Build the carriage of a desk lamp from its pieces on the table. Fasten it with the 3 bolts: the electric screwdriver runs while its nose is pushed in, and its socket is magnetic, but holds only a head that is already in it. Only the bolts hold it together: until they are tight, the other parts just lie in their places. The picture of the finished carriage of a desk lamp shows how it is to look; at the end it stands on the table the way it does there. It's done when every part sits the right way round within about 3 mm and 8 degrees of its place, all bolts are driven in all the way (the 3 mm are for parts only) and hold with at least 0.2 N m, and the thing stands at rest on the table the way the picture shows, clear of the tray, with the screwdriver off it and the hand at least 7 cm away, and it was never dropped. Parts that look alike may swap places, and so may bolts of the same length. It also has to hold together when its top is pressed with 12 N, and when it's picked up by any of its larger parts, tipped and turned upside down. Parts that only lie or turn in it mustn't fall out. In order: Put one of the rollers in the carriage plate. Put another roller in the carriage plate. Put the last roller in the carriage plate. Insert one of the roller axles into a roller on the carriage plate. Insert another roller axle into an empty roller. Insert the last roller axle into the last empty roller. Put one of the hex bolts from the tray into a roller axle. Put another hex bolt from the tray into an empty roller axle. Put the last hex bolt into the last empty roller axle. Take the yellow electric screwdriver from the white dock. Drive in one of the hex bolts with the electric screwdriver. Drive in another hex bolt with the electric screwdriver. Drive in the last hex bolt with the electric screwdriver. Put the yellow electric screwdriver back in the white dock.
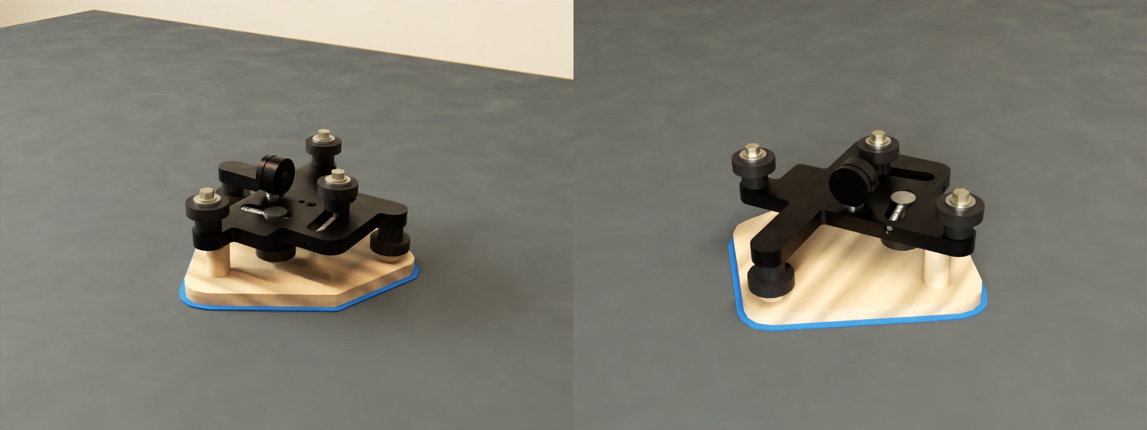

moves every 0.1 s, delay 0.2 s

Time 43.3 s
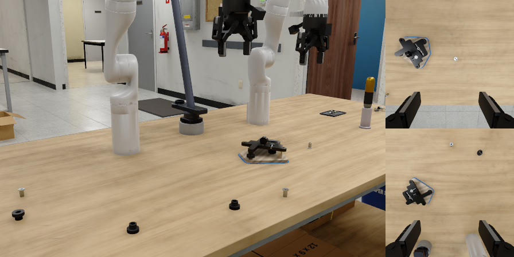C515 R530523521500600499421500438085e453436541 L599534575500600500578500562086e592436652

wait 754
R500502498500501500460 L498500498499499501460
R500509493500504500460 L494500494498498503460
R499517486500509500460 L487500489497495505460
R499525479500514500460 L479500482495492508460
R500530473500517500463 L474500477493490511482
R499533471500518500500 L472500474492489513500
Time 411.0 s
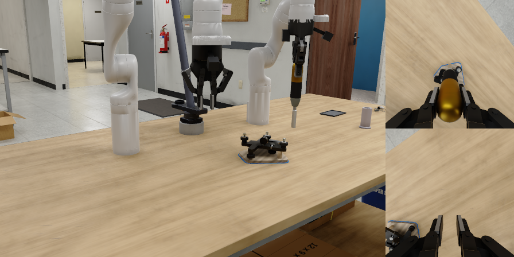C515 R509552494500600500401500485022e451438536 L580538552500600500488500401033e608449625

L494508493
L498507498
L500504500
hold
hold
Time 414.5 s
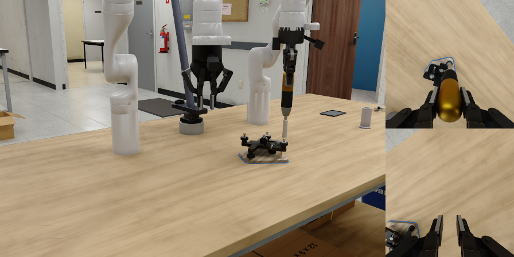C515 R509552494500600500401500485022e451438536 L573544546500600500488500401033e606453617

L500501501
L500501500
L500501500
L500501501
hold
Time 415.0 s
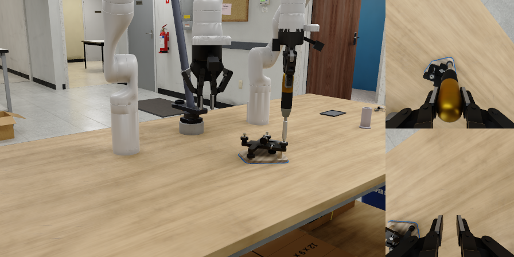C515 R509552494500600500401500485022e451438536 L573545546500600500488500401033e606453617

hold
hold
hold
hold
hold
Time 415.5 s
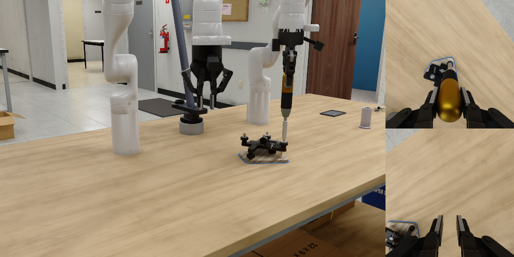C515 R509552494500600500401500485022e451438536 L573545546500600500488500401033e606453617

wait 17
L500502500
L500503500
L500505500
L500506500
L500506499
hold
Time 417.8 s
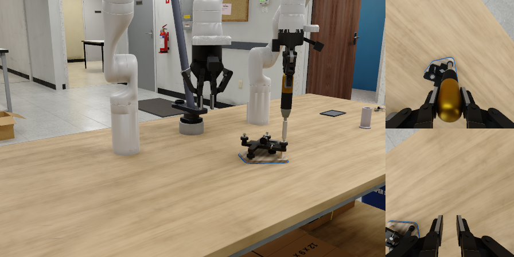C515 R509552494500600500401500485022e451438536 L573545546500600500488500401033e606453617

L500502500
L500500500
L500500501
hold
L500500500
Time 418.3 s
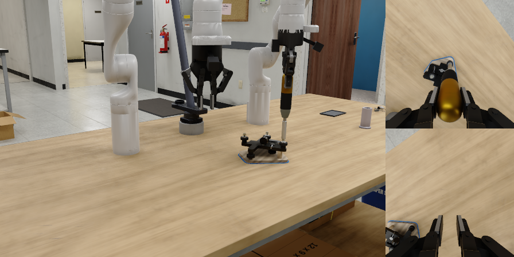C515 R509552494500600500401500485022e451438536 L572546546500600500488500401033e606453617

hold
hold
hold
hold
hold
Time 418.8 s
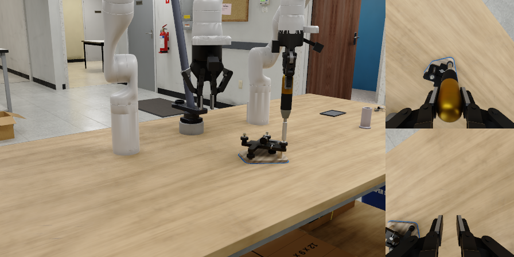C515 R509552494500600500401500485022e451438536 L573546546500600500488500401033e606453617

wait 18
L500502500
L500504500
L500505500
L500506500
hold
L500505500
hold
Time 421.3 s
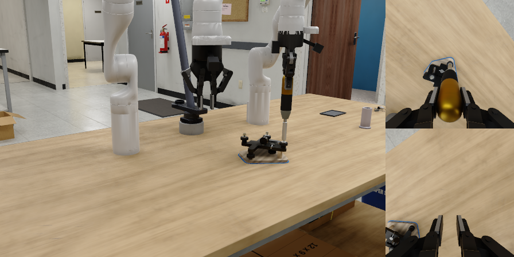C515 R509552494500600500401500485022e451438536 L573547546500600500488500401033e606454617

hold
L500505500
hold
L500505500
L500505500
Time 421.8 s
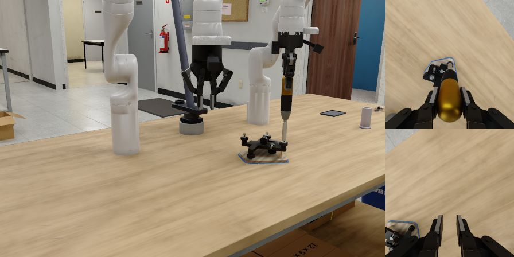C515 R509552494500600500401500485022e451438536 L573547546500600500489500401033e606454617

hold
L500505500
L500505500
hold
L500505500
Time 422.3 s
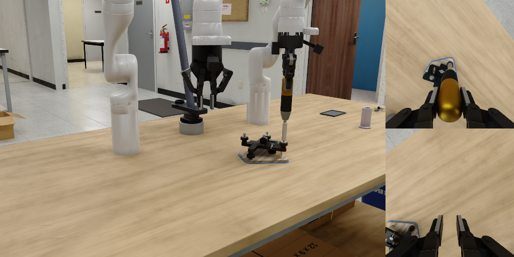C515 R509552494500600500401500485022e451438536 L573547546500600500489500401033e606454616

hold
L500505500
hold
L500506501
hold
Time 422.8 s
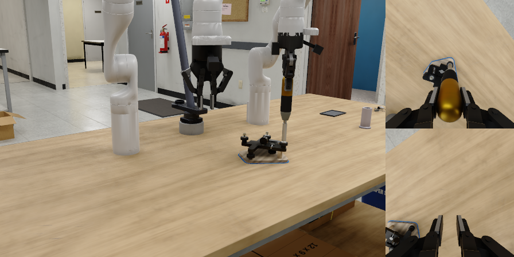C515 R509552494500600500401500485022e451438536 L573548546500600500489500401033e606454616

hold
L500505500
hold
hold
L500505500
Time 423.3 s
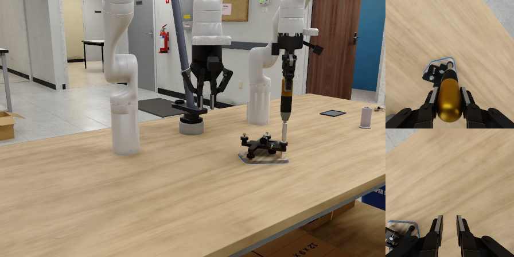C515 R509552494500600500401500485022e451438536 L573548546500600500489500401033e606454616

hold
L500506500
hold
hold
hold
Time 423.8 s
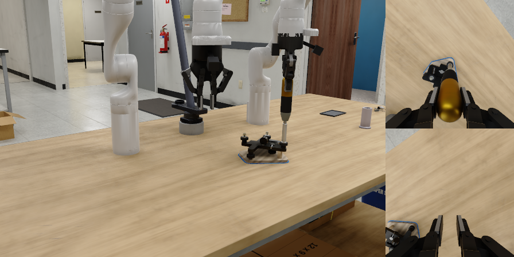C515 R509552494500600500401500485022e451438536 L573548546500600500489500401033e606454616

hold
hold
hold
hold
hold
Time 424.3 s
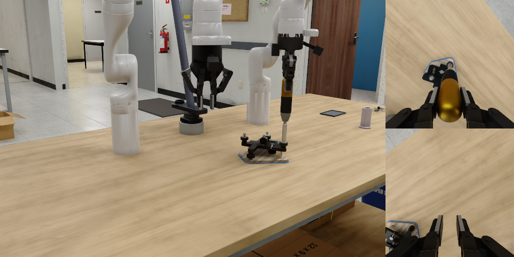C515 R509552494500600500401500485022e451438536 L573548546500600500489500401033e606454616

hold
hold
L500504500500500500500
hold
hold
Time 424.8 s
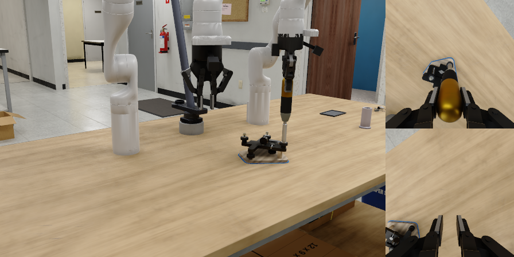C515 R509552494500600500401500485022e451438536 L573548546500600500489500401033e606454616

hold
hold
hold
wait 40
L500498501
L500489501
